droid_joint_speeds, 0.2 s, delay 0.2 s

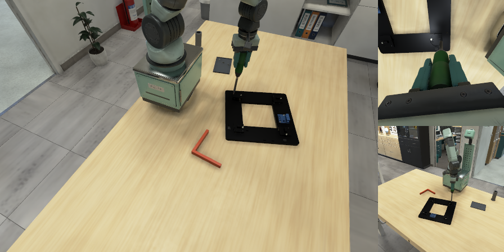R joints 14 24 47 138 -38 30 -52, 276 115 214, 0 0 -100, -89 -46 0, 33. Camera 394 -654 743, -26 55 -79, 91 42 -1

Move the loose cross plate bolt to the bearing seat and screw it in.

[-0.07, 0.04, -0.07, 0.01, -0.08, -0.05, 0.07, 1.00]
